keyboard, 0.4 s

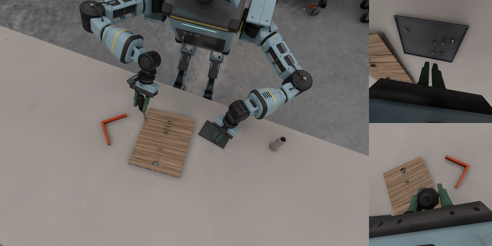R -156 856 489, -24 84 -49, -90 0 45, 35. L 202 998 400, -31 93 -21, 77 11 -62, 8. Base. Camera 1811, 4 90 43, 100 -5 0

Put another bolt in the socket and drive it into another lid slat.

R> x35 L> d14 f18 s5 k4 e4 l3
